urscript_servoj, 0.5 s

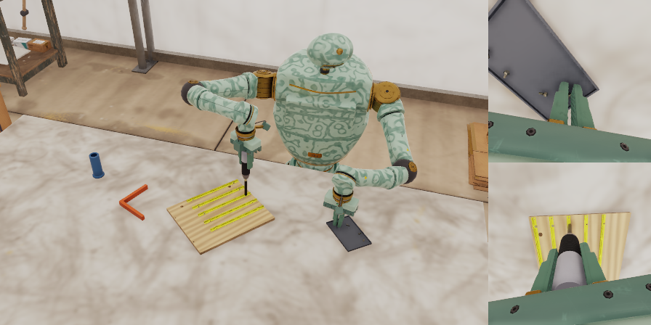R joints 120 52 -90 112 -118 118 -125, 494 -231 172, -1 1 -100, 56 83 0, 30. L joints 74 21 -55 91 112 -140 -89, 566 122 15, 1 0 -100, -30 -96 0, 6. Torso joints 176. Base. Camera 1832 58 1240, -77 -17 -61, -22 98 0
servoj([2.0893, 0.9068, -1.5684, 1.9625, -2.0603, 2.0669, -2.1819]) # right
rq_move(185) # right
servoj([1.2865, 0.3728, -0.9611, 1.5827, 1.9488, -2.4405, -1.5529]) # left
rq_move(241) # left
set_torso([0.176])
set_base([0.000, 0.000, 0.0000])

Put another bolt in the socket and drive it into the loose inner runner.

servoj([2.0788, 0.9078, -1.5720, 1.9661, -2.0660, 2.0578, -2.1756]) # right
rq_move(207) # right
servoj([1.3355, 0.3876, -0.9920, 1.5593, 1.9744, -2.4143, -1.4080]) # left
rq_move(254) # left
set_base([0.000, 0.000, 0.0002])
